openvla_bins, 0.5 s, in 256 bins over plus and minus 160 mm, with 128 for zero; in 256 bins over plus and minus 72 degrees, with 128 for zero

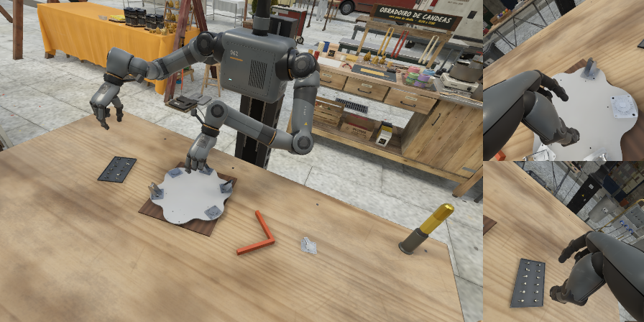R -481 -145 864, -10 77 63, -46 52 -72, 28, tips 17 16 123, 26 77 125, 6 44 75, -13 40 66. L -171 18 869, -18 67 72, 36 -63 68, 36, tips 17 -9 124, 26 -78 125, 6 -44 75, -13 -40 67. Camera 690, 11 -77 -63

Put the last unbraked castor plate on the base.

128 128 128 128 128 128 75 128 128 128 128 128 128 128 128 128 128 128 128 206 162 100 130 110 118 0 128 114 125 127 143 123 128 128 127 128 128 127
